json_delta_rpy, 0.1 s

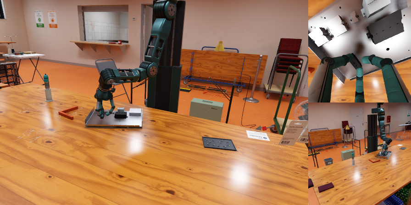R 326 -274 53, 0 0 -100, 68 73 0, 28, tips 0 -27 152, 13 8 148, -21 12 151. Base. Camera 1263 180 494, -93 -17 -34, -19 98 5

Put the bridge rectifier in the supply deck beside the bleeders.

{"arm": {"position": {"x": 0.3, "y": -6.2, "z": 8.1}, "rotation": {"roll": 0.0, "pitch": 0.0, "yaw": -2.7}, "grip": 0.09, "thumb": {"thumb_x": 0.0, "thumb_y": 1.2, "thumb_z": -0.1}}}
